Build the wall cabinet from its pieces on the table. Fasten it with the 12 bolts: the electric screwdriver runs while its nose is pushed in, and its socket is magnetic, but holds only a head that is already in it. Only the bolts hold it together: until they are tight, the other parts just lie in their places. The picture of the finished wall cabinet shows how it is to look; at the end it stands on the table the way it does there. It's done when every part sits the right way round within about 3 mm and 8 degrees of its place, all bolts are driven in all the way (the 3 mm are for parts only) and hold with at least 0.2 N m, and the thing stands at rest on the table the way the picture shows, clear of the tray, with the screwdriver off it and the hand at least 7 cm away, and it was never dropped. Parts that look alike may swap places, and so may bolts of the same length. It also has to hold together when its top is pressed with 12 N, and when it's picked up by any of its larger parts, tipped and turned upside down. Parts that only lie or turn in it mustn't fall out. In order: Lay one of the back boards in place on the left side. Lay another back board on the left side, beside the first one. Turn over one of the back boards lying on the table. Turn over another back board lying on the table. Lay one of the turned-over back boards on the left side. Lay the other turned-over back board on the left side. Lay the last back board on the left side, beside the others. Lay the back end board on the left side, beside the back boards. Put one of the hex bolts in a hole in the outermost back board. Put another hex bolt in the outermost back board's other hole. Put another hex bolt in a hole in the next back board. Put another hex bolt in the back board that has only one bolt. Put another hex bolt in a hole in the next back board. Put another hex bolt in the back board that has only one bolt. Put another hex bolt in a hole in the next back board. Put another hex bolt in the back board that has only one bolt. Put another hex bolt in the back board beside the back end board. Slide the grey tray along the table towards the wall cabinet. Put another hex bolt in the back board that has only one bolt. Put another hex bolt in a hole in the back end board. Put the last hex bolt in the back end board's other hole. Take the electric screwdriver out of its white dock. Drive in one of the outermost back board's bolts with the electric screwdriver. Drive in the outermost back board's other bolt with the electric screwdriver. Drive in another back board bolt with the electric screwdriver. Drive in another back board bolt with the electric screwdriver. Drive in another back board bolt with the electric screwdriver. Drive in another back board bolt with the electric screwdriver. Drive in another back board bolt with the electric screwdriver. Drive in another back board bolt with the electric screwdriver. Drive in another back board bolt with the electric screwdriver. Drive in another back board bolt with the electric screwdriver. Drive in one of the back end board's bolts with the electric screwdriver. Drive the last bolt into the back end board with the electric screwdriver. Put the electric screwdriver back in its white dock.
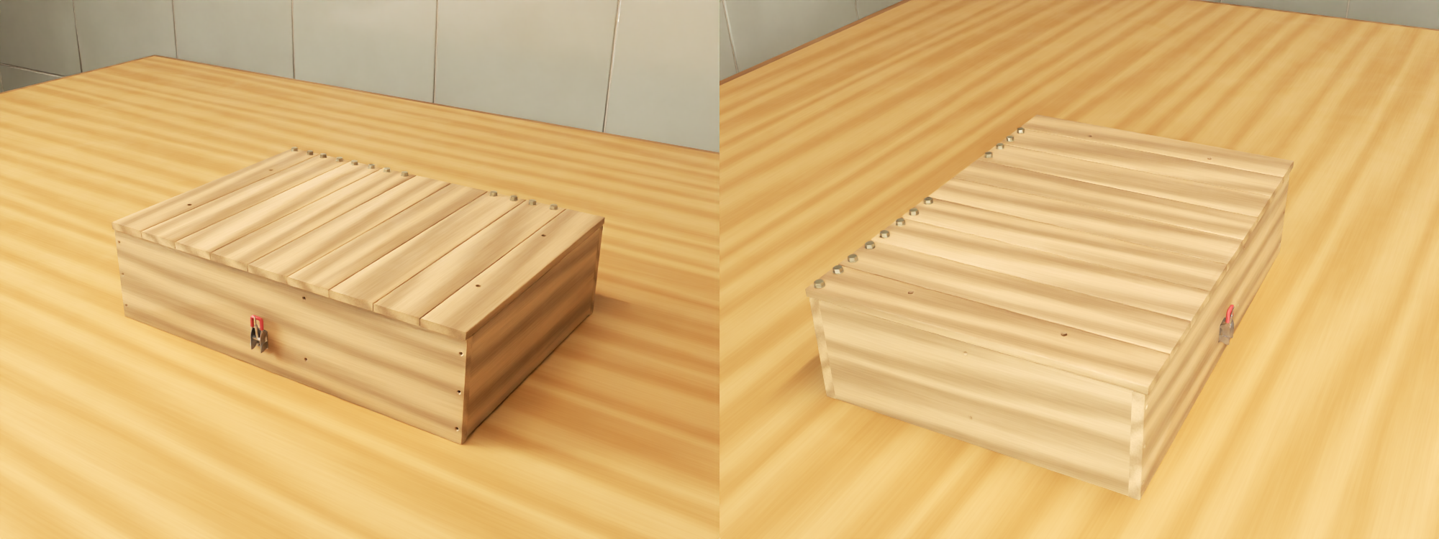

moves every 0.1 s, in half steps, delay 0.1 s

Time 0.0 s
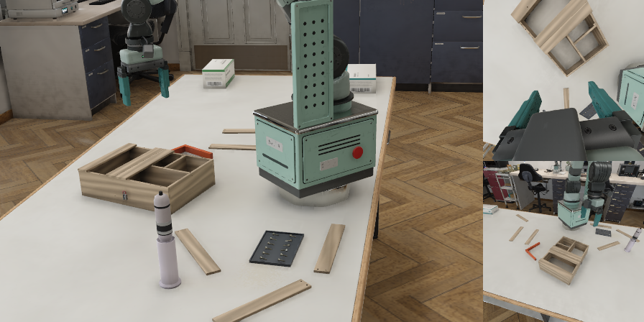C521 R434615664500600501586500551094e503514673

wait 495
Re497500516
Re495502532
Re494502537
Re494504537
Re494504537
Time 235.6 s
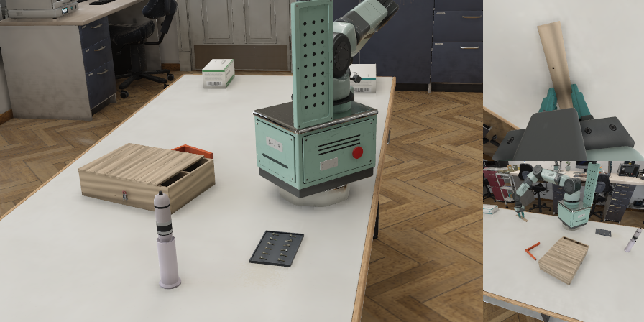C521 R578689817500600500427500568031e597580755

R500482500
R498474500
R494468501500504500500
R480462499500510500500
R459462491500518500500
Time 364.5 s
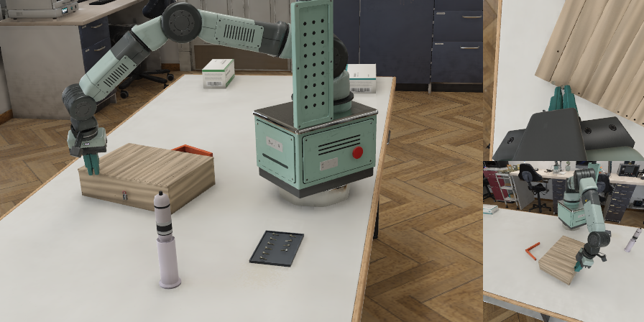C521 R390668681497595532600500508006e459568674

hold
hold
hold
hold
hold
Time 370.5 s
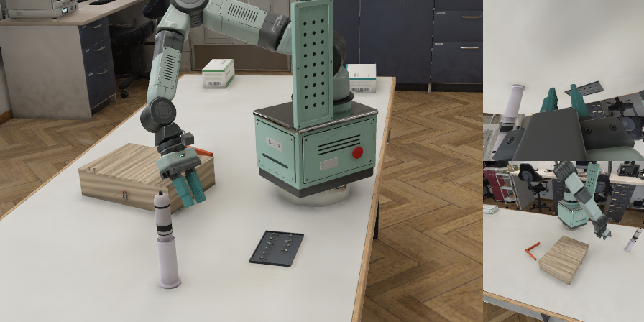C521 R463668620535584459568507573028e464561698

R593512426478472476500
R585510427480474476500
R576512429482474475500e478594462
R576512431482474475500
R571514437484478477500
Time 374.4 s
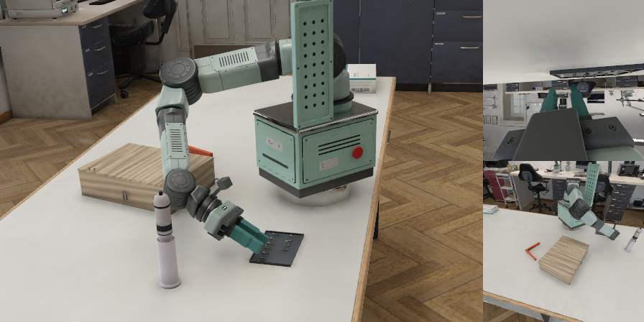C521 R502680586580547463536512592028e456607676

R502508500
R502512500
R500516500
R500516500e502518500
R500516500
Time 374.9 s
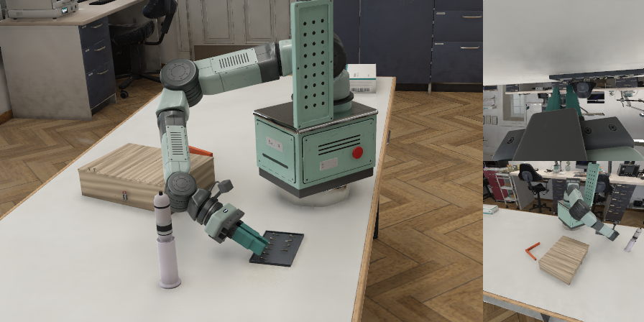C521 R502682586580547463536512592013e456608675

R500512500
R502510500
R500506500
hold
hold
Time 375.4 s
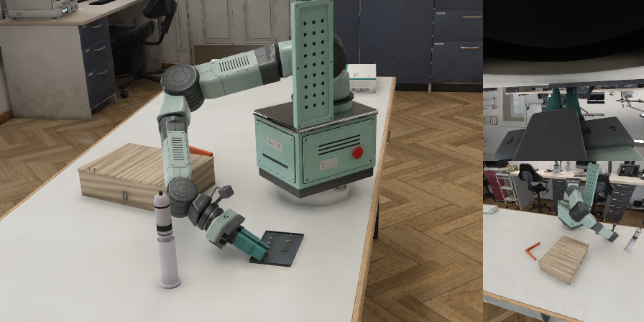C521 R503685586580547463536512592013e457611675

hold
hold
hold
hold
hold
hold
R500500500500500500487
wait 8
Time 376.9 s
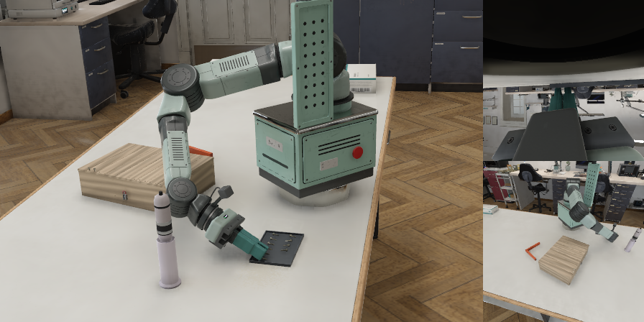C521 R502685586580547463536512592006e457611675

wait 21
R500498500
R500494500
R498488500
R495484503502502500500
R488480514503504505500
R475478526505508509500
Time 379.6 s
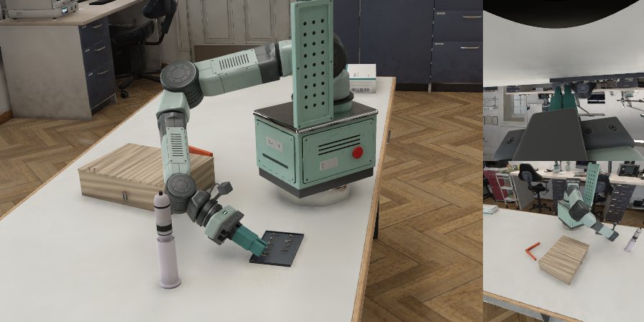C521 R502683586580547463537512592006e456609676

R457478542508514515500
R443480553511518518500
R435480560515522521500e502418559
R431480564517522521500
R424482565516522523500
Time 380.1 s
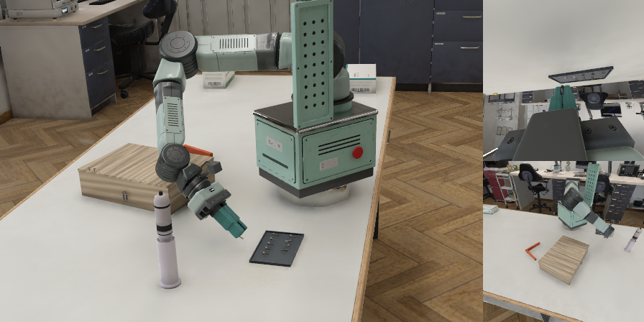C521 R490678598567561457548510587006e456592688

R422484566518524523500
R420480566520526524500
R424478567521526522500
R427480563521524520500
R425484561521522518500e526432502
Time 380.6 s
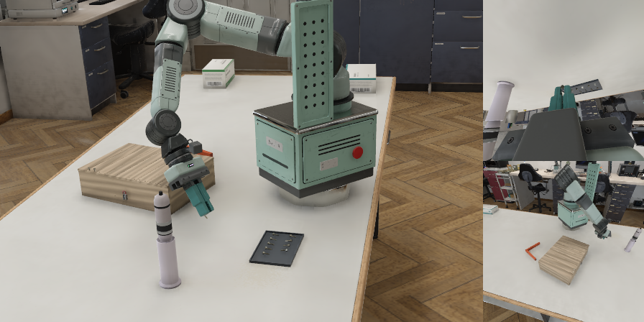C521 R470673615542580457565507576006e461568696

R425486561524522516500
R420486566525524518500
R418484568525524518500
R422484566526524516500e520454477
R423486564526524514500
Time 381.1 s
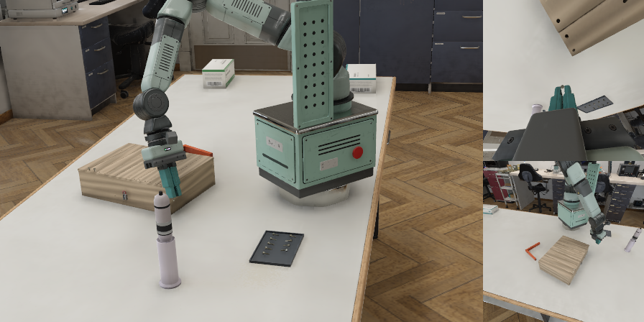C521 R447668634517594470580504560006e468551694

R425488563526524512500
R421486564527524510500
R416484565529524511500
R412482565531526511500
R412482567531526509500
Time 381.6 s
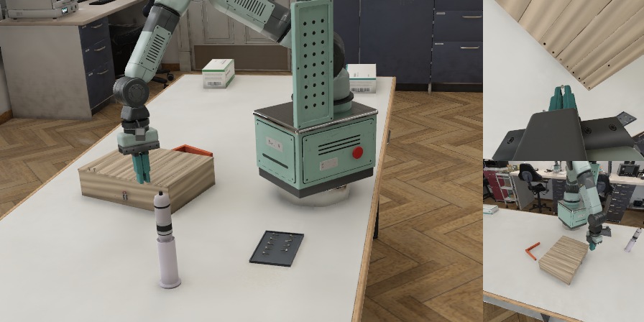C521 R426664652503600492591501541006e470544686

R418484568529524507500e488516472
R422486570527522507500
R420486570529524507500
R423490564530524505500
R432494554526520502500
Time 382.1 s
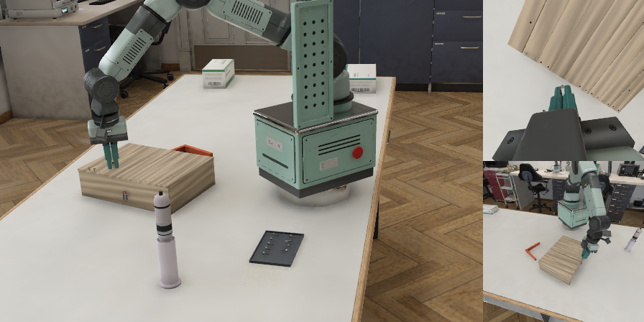C521 R404659670498598519598499519006e467549677

R448500542520516501500
R467506529514510500500
R479510517508506501500
R491510507
R498508502
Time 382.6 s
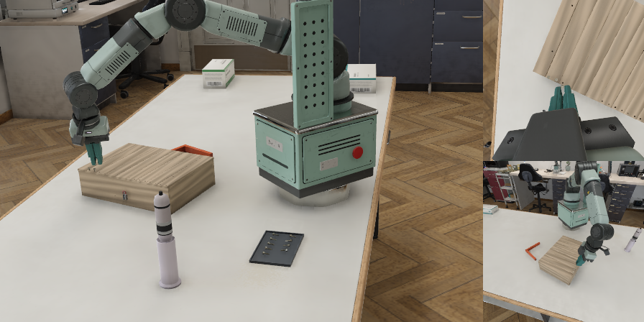C521 R394660678500595532600498508006e462561673

hold
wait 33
R500502500
R500508500
R500516500
R502522500502500502500
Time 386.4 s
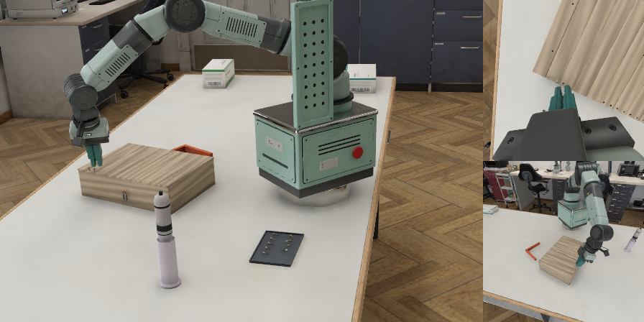C521 R393661678500595532600498508006e461562673

R502522500
R500518498
R500512498500500502500
hold
hold
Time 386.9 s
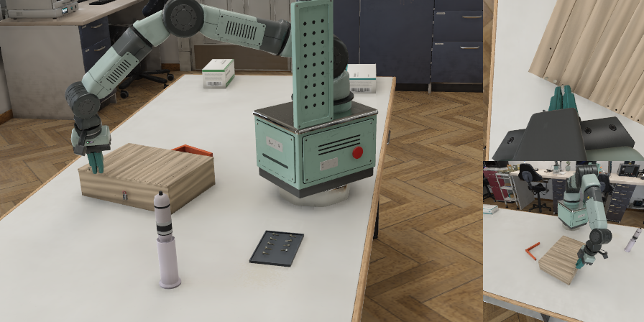C521 R394666678498595532600499508006e461564672

hold
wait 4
R500502500502500500500
R500502500506500503500
hold
R500498502502500502500
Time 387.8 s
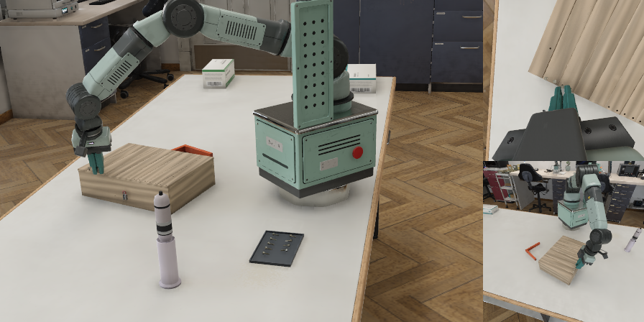C521 R394667678497594534600500508006e461564671

hold
hold
hold
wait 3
R498502500498500500500
hold
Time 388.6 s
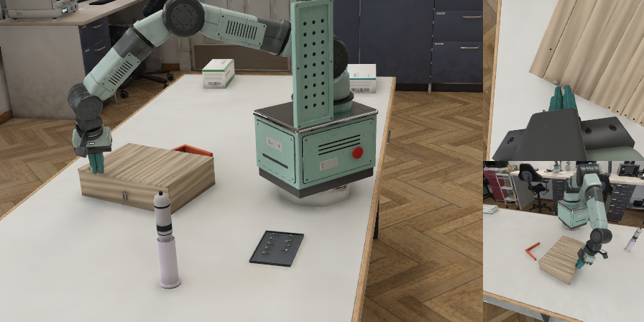C521 R394667678496594535600501508006e461564670

hold
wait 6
R500500500500500498500
R500502500
R500504500
R502506498
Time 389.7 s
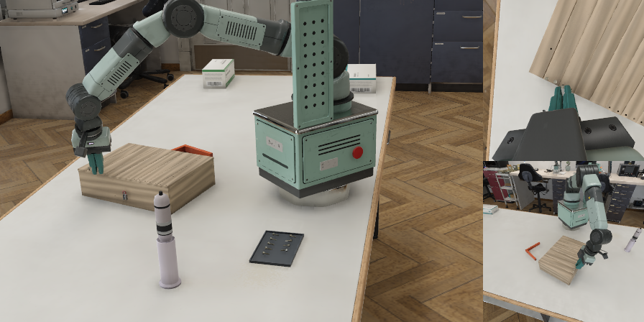C521 R393667678497594534600500508006e461564671

R502506498
R500506500
R500506500
hold
R500504500
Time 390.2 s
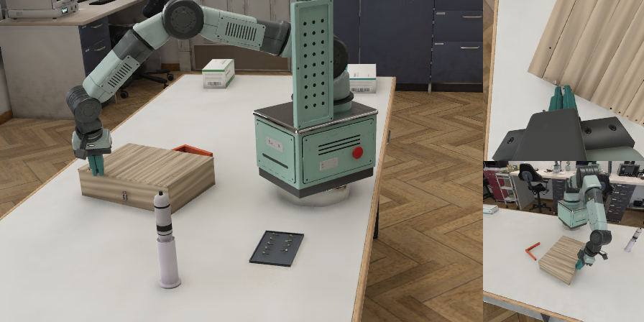C521 R394668678497594534600500508006e460565670

R500502500
hold
hold
hold
hold
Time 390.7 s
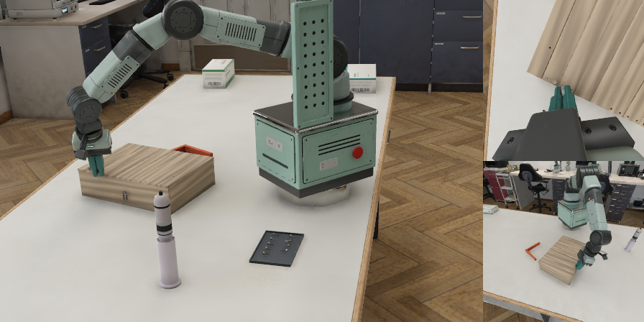C521 R394669678497594534600500508006e460566670

hold
hold
hold
hold
hold
hold
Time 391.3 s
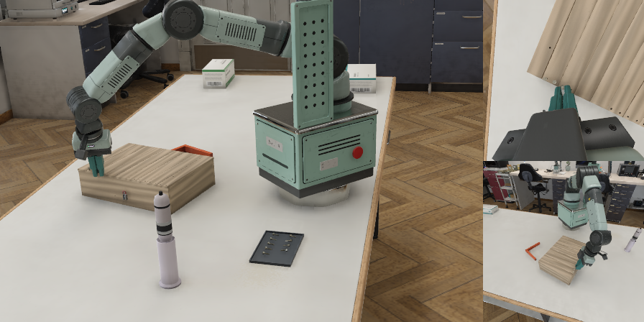C521 R394669678497594534600500508006e460566670

hold
hold
hold
hold
hold
hold
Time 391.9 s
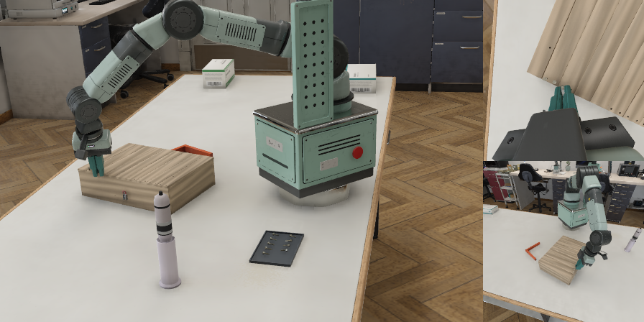C521 R394669678497594534600500508006e460566670

hold
hold
hold
hold
hold
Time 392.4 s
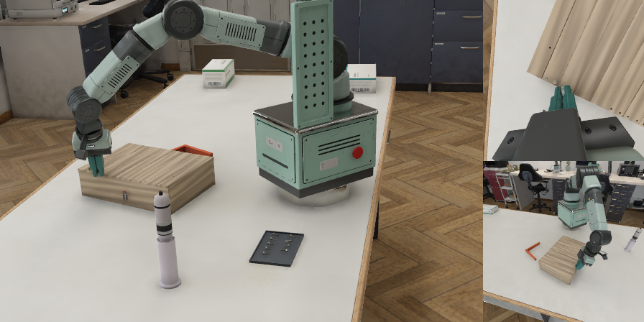C521 R394669678497594534600500508006e460566670

hold
hold
hold
hold
hold
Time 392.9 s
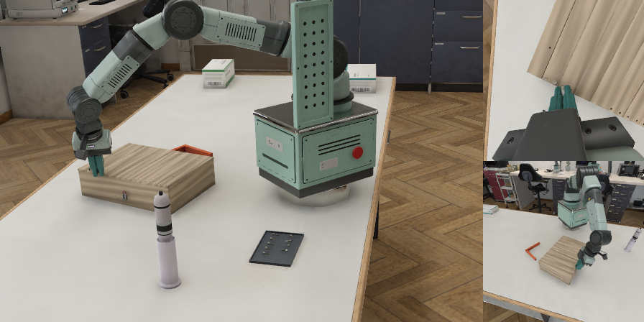C521 R394669678497594534600500508006e460566670

hold
hold
hold
hold
hold
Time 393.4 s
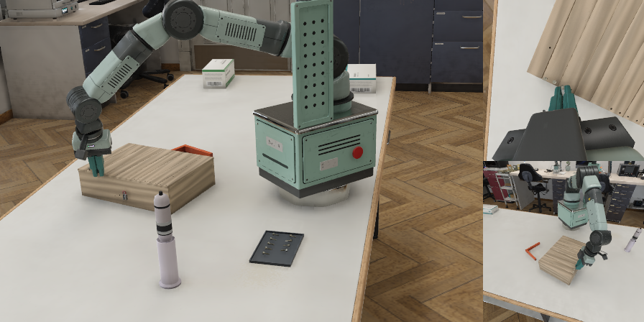C521 R394669678497594534600500508006e460566670

hold
hold
hold
hold
hold
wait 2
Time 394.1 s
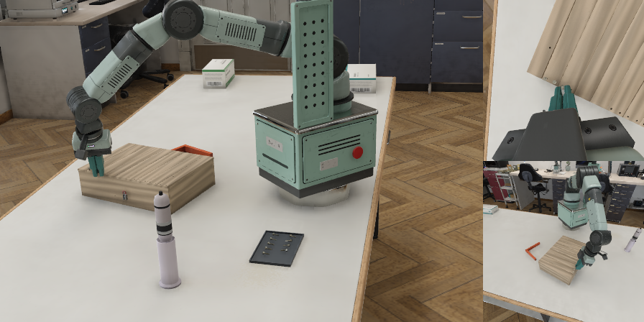C521 R394669678497594534600500508006e460566670

hold
hold
hold
hold
hold
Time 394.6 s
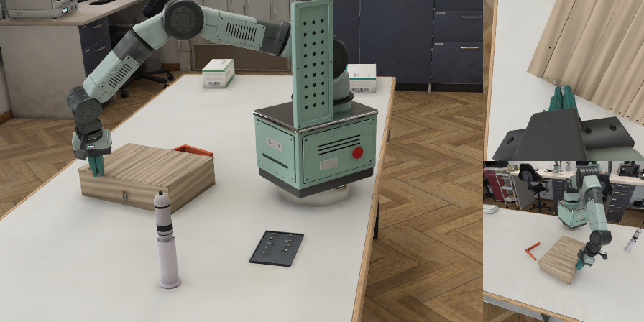C521 R394669678497594534600500508006e460566670

hold
hold
R500500500
hold
R498500500
R498498500
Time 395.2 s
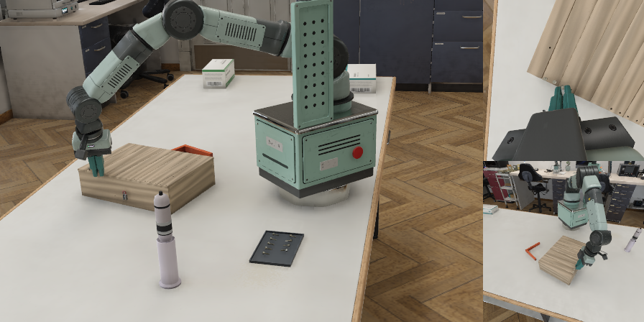C521 R394669678497594534600500508006e460566670

R500498500498500500515
R500498502498500500504
R500498502500500500500
R500498500
R500496498
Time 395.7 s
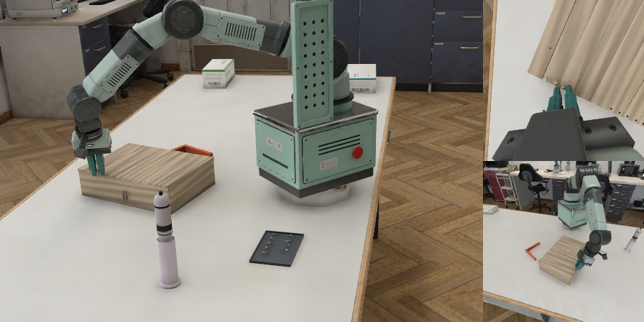C521 R394668679498594534600500508010e460565671

R500490498
R502482498
R505472497498498500500
R513466492496496499518
R530468479490492498500
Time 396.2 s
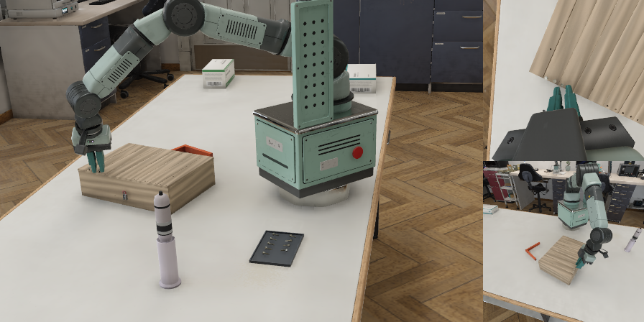C521 R394665678498594534600500508010e461562671

R547476463482486497500
R563486450476480496500e529440531
R575494439473476493500
R582502430471474491500
R591508426469474491500
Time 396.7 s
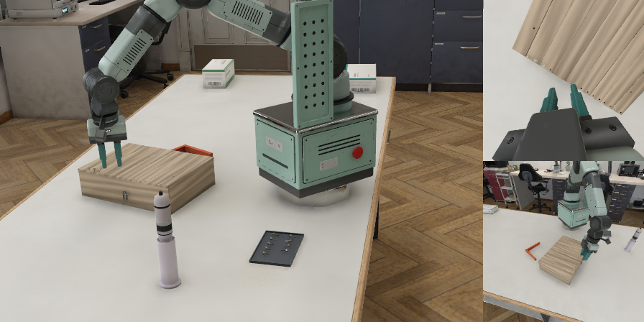C521 R407659668497599517597499523028e468548676

R595510427467474489500
R599510427466472486500
R594508432468472485500
R588508435470472483500e496514550
R584508435473472481500
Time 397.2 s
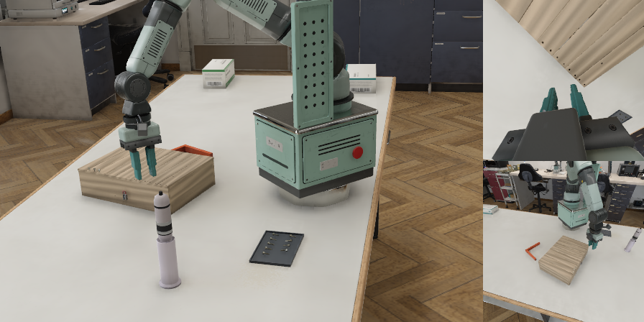C521 R432661648506599488589500546028e472541686

R586508431473472481500
R586506433473474479500
R585506437475474480500
R585506437475474478500e474552522
R590508434476474476500
